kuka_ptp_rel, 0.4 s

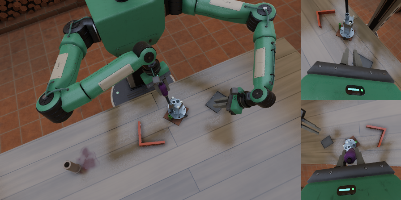R joints 99 25 -81 123 -97 88 -85, 469 4 266, 33 18 -93, 9 -98 -16, 28. L joints 92 45 -101 80 138 -90 -102, 584 218 158, -48 -52 -70, -73 69 0, 15. Torso joints 556. Camera 897 -158 1062, -45 10 -88, 39 92 -9

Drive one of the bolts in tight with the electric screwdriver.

R: PTP_REL {A1 -0.10, A2 -0.71, A3 -0.19, A4 -0.46, A5 -0.28, A6 -0.05, A7 0.24}
R: GRIP(0.0)
L: PTP_REL {A1 -0.01, A2 -0.03, A3 0.00, A4 -0.08, A5 0.01, A6 -0.04, A7 -0.03}
